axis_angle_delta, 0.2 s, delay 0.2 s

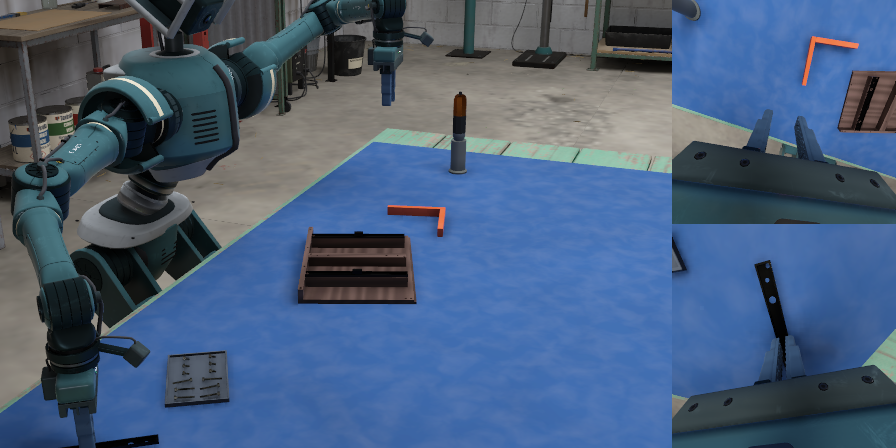R 332 -739 18, 1 0 -100, 59 -81 0, 7. L 373 328 257, 0 1 -100, 16 -99 -1, 32. Base. Camera 1077 -1562 747, -38 85 -37, 92 40 -1

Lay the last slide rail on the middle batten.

right position: 0.0 0.0 2.1; gripper: 0.0
left rotation: 0.50 0.22 0.84 0.1
base: 0.0 0.0 0.0
